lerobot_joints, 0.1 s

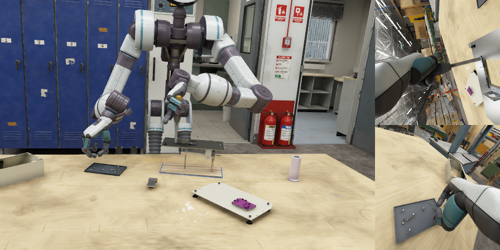R joints 19 23 -3 113 -9 -93 69, 606 -401 46, 11 5 -99, 47 -89 1, 0, tips 24 46 133, 27 71 136, 8 54 93. L joints 66 24 -72 116 -15 -80 -1, 709 -43 260, 77 49 -41, -56 83 -5, 0, tips 85 -118 98, 31 -41 87, 8 -44 69. Torso joints 518. Base. Camera 1966 -312 532, -95 20 -24, 19 98 6
{"right_j1.pos": 19.3, "right_j2.pos": 22.9, "right_j3.pos": -3.1, "right_j4.pos": 113.2, "right_j5.pos": -9.2, "right_j6.pos": -93.2, "right_j7.pos": 69.3, "right_grip.pos": 0, "right_thumb_x.pos": 24.3, "right_thumb_y.pos": 45.8, "right_thumb_z.pos": 133.0, "right_index_x.pos": 27.0, "right_index_y.pos": 70.9, "right_index_z.pos": 135.6, "right_middle_x.pos": 8.4, "right_middle_y.pos": 54.3, "right_middle_z.pos": 92.9, "left_j1.pos": 65.6, "left_j2.pos": 23.8, "left_j3.pos": -71.9, "left_j4.pos": 115.9, "left_j5.pos": -14.7, "left_j6.pos": -80.3, "left_j7.pos": -1.0, "left_grip.pos": 0, "left_thumb_x.pos": 84.7, "left_thumb_y.pos": -117.7, "left_thumb_z.pos": 97.8, "left_index_x.pos": 30.8, "left_index_y.pos": -41.0, "left_index_z.pos": 86.7, "left_middle_x.pos": 7.6, "left_middle_y.pos": -44.4, "left_middle_z.pos": 69.3, "t1.pos": 518.2, "forward.pos": 0.0, "left.pos": 0.0, "turn_left.pos": 0.0}

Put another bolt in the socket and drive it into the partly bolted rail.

{"right_j1.pos": 19.3, "right_j2.pos": 22.9, "right_j3.pos": -3.1, "right_j4.pos": 113.2, "right_j5.pos": -9.2, "right_j6.pos": -93.2, "right_j7.pos": 69.3, "right_grip.pos": 0, "right_thumb_x.pos": 24.3, "right_thumb_y.pos": 45.7, "right_thumb_z.pos": 133.0, "right_index_x.pos": 26.9, "right_index_y.pos": 70.1, "right_index_z.pos": 135.0, "right_middle_x.pos": 8.0, "right_middle_y.pos": 54.4, "right_middle_z.pos": 93.3, "left_j1.pos": 65.6, "left_j2.pos": 23.8, "left_j3.pos": -71.7, "left_j4.pos": 115.9, "left_j5.pos": -14.5, "left_j6.pos": -80.3, "left_j7.pos": -1.0, "left_grip.pos": 0, "left_thumb_x.pos": 83.5, "left_thumb_y.pos": -118.0, "left_thumb_z.pos": 98.4, "left_index_x.pos": 31.8, "left_index_y.pos": -42.4, "left_index_z.pos": 81.4, "left_middle_x.pos": 7.4, "left_middle_y.pos": -48.5, "left_middle_z.pos": 68.5, "t1.pos": 518.2, "forward.pos": 0.1, "left.pos": 0.0, "turn_left.pos": 0.0}
